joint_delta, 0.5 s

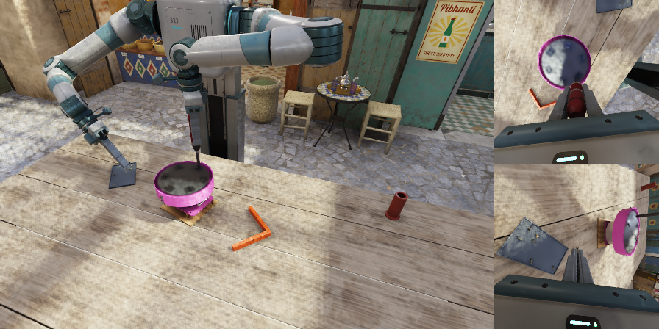R joints 42 53 -67 116 -100 50 -107, 490 -122 86, 7 67 -74, 37 67 64, 3. L joints 97 43 -101 129 -89 82 30, 465 181 247, -1 0 -100, -82 -58 1, 30. Torso joints 761. Base. Camera 1125 577 698, -76 -26 -59, -33 94 2

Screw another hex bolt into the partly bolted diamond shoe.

R417442584349831452512503 L497501498500496498500490 B500500500
